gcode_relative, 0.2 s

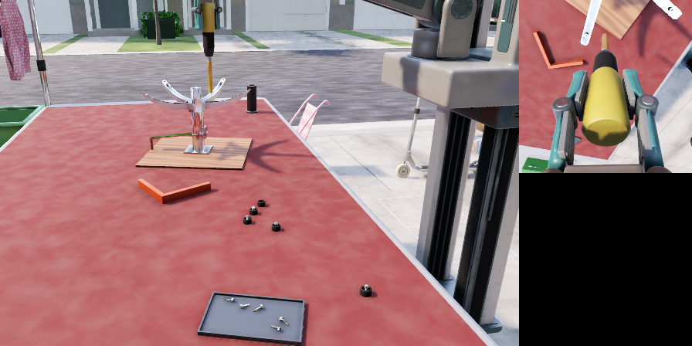R 667 -68 383, -1 0 -100, -94 -35 0, 34. Base. Camera 783 1169 456, -19 -91 -36, -98 20 0

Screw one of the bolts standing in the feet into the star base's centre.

G91 G1 X10.6 Y-40.0 Z5.3 A0.0 B-0.4 C-1.8 S20.2
